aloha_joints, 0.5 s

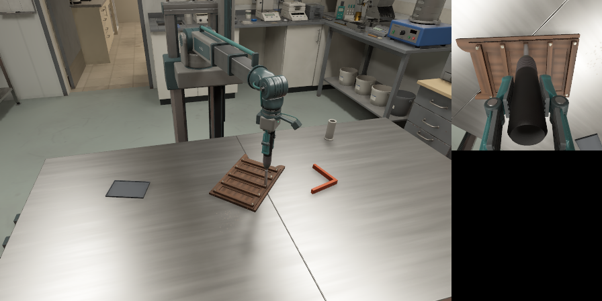R joints -9 91 141 141 0 -91 -37, 781 122 200, -1 1 -100, 73 -69 -1, 31. Torso joints 689. Base. Camera 1616 -243 773, -81 20 -55, 24 97 0
[-0.164, 1.582, 0.141, 0.141, 0.005, -1.586, -0.651, 0.33, 0.689, 0.000, 0.000, 0.000]

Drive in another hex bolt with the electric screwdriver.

[-0.163, 1.577, 0.141, 0.141, 0.006, -1.580, -0.652, 0.00, 0.689, 0.000, 0.000, 0.000]
